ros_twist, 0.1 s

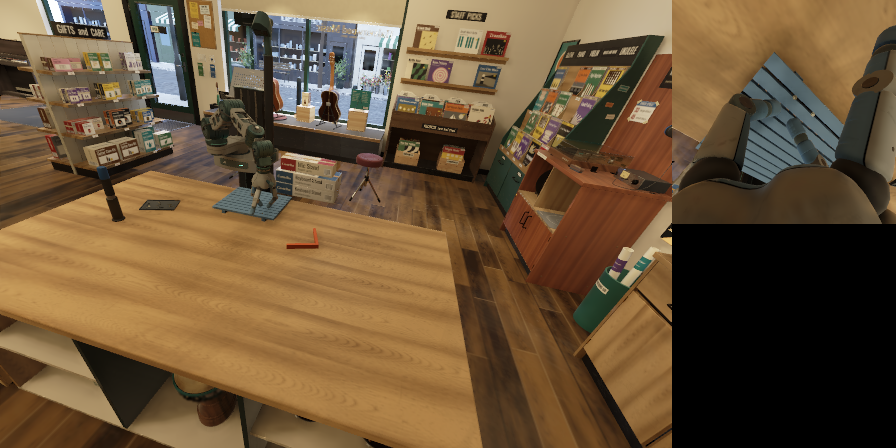R 501 403 67, 0 0 -100, 2 -100 0, 18, tips 0 -19 158, 124 0 138, 0 18 157, -124 0 138. Base. Camera 1580 959 695, -84 -16 -51, -24 96 10

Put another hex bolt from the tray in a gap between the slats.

twist: {linear: {x: -0.005, y: 0.003, z: 0.001}, angular: {x: 0.00, y: 0.00, z: 0.00}}
gripper: {position: 0.019}
thumb: {thumb_x: 0.000, thumb_y: 0.000, thumb_z: 0.000}
index: {index_x: 0.000, index_y: 0.000, index_z: 0.000}
middle: {middle_x: 0.000, middle_y: 0.000, middle_z: 0.000}
ring: {ring_x: 0.000, ring_y: 0.000, ring_z: 0.000}
cmd_vel: {linear: {x: 0.000, y: 0.000}, angular: {z: 0.00}}
